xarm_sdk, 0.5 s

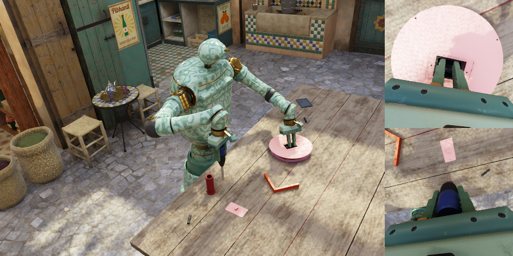R 446 -396 283, 0 0 -100, 1 -100 0, 37. L 541 135 48, 22 -16 -96, -59 -81 0, 16. Base. Camera 1157 -1298 1173, -58 61 -54, 77 63 -11
right.set_servo_cartesian([446.2, -395.9, 283.0, 179.8, -0.2, 0.3])
right.set_gripper_position(287)
left.set_servo_cartesian([541.4, 134.9, 48.3, -179.9, -16.1, -36.2])
left.set_gripper_position(126)
base.move(0.0, 0.0, 0.0)

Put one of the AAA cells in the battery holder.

right.set_servo_cartesian([446.0, -395.9, 283.9, 179.8, -0.2, 0.3])
right.set_gripper_position(157)
left.set_servo_cartesian([538.9, 135.3, 58.0, -179.7, -13.4, -36.3])
